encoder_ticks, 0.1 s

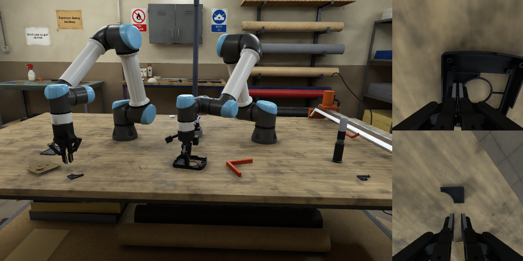R joints -24 15 115 130 90 108, 586 -500 842, 0 1 -100, 75 -67 -1, 12. L joints 34 28 105 132 91 -64, 473 -13 791, -1 2 -100, -99 14 1, 1. Camera 1589 66 1260, -96 -3 -28, -4 100 1
1780,2221,3353,3527,3073,3279,12,2432,2367,3238,3545,3082,1315,1

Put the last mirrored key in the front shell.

1793,2250,3361,3564,3073,3275,12,2432,2367,3238,3544,3082,1315,0
